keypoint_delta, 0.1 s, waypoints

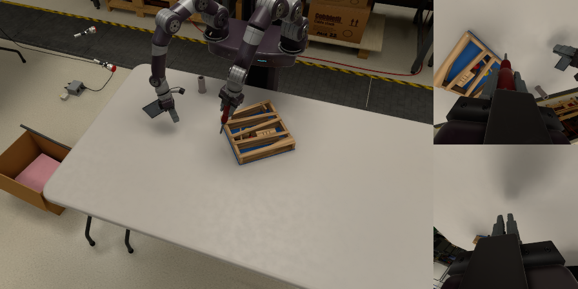R -257 1299 1197, 29 91 -31, -14 36 92, 10. L 0 1130 1081, -20 98 7, -78 -20 60, 34. Base. Camera 1372, -3 78 62, 100 4 0

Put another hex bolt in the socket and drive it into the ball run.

R461504542481519529468512538 L504494479548516476534496484 B500501500
